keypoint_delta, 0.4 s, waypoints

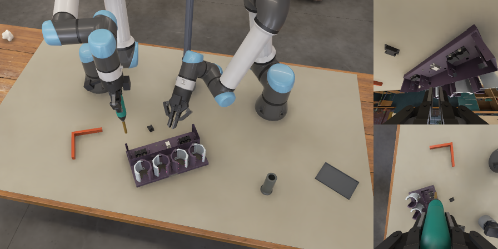R -235 929 767, 2 100 1, -5 -1 100, 36. L -52 1134 834, -30 70 -64, 91 0 -42, 10. Camera 2011, 0 81 59, 100 0 0

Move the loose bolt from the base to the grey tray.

R386491485489499508510499488 L481480458499531538507535551
